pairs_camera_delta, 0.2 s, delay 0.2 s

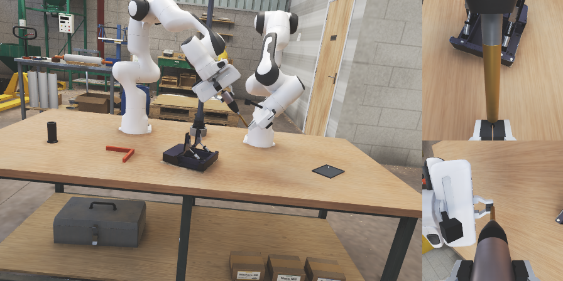R 66 -189 1335, 58 79 22, -82 55 19, 37. L 175 -60 1372, -72 66 23, 3 -30 95, 1. Camera 527, 10 -95 -30

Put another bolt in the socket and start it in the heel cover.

R: position x=+1 y=+0 z=+0 rotation rx=-0.1 ry=+0.1 rz=-0.2 grip=-10 | L: position x=-1 y=+0 z=+0 rotation rx=+0.0 ry=+0.1 rz=+0.1 grip=+15
